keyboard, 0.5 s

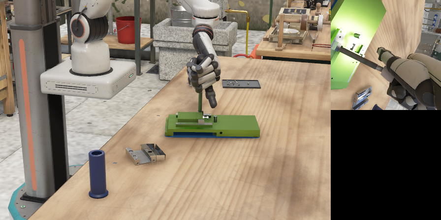R 47 507 1560, -70 52 -49, 69 31 -65, 0, tips 93 135 113, 31 51 95, 8 51 80, -17 50 77, -40 59 90. Base. Camera 1415, 0 34 94, 100 0 0

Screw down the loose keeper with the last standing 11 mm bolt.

> d1 r17 w20 k11
